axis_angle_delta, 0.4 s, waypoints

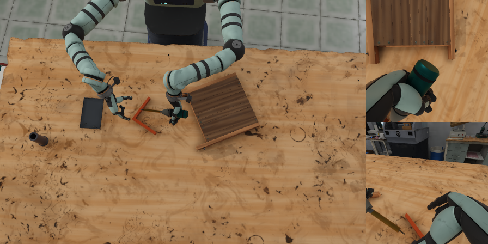R 694 -159 169, -14 65 -74, 97 -8 -25, 52, tips 13 -5 104, 13 84 105, 5 36 62. L 743 27 151, 89 -25 -37, 30 -27 91, 0, tips 13 -45 98, 19 -39 102, 4 -30 97. Base. Camera 1075 80 1466, -25 -1 -97, -5 100 1

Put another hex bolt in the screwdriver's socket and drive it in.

right position: 0.0 0.0 0.0; gripper: 6.0; thumb: 0.0 -0.6 -0.1; index: 0.0 0.4 -0.1; middle: 0.0 0.0 0.0
left position: 0.0 0.0 0.0; rotation: -0.25 0.97 0.00 0.2; thumb: 0.4 -1.0 -0.4; index: -0.3 0.9 -0.5; middle: -0.1 0.2 -0.1
base: 0.0 0.0 0.0
